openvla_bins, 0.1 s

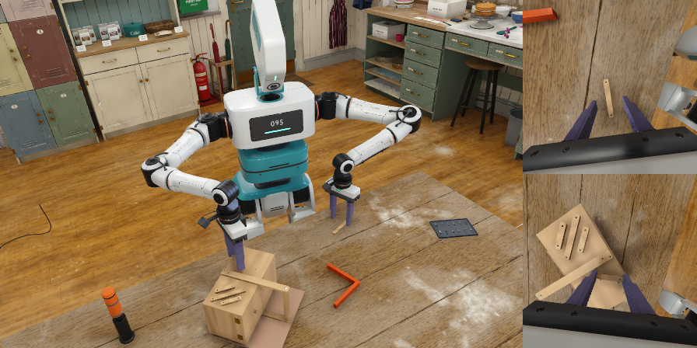R -80 271 1287, 8 84 53, -46 -44 77, 60. L 316 178 1609, 8 83 54, -72 -33 61, 60. Base. Camera 1854, -8 -83 -55

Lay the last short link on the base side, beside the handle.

130 128 129 129 128 128 100 128 128 128 128 128 128 120 128 128 128
